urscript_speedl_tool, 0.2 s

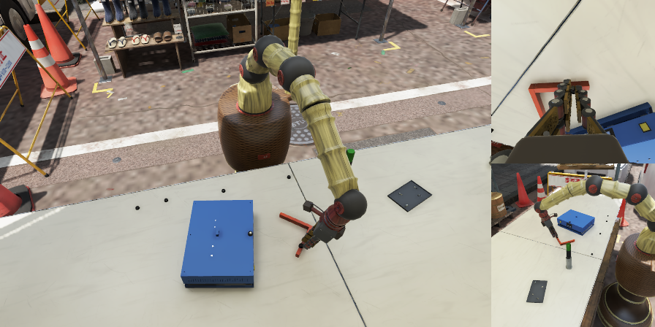R 176 902 529, -27 95 15, -52 -1 -86, 6. Base. Camera 961, -3 70 71, 100 4 0

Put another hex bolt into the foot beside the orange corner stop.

speedl(in_tool([-0.052, 0.000, 0.021, 0.00, 0.00, 0.00]), a=5)
rq_move(248)
set_base([0.000, 0.000, 0.00])
